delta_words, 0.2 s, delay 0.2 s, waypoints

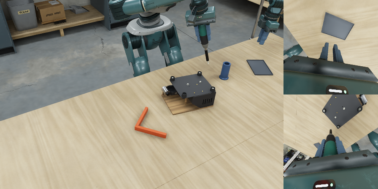R 258 502 1003, 29 96 4, -93 27 26, 30. L 619 643 1247, -11 99 -1, 9 0 -100, 16. Base. Camera 794, 0 63 78, 100 0 0

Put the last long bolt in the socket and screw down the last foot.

R left 48 down 12 near 81 tipnear 1 tipleft 10 close 30 L right 26 away 15 tipaway 1 tipright 6 B500501500
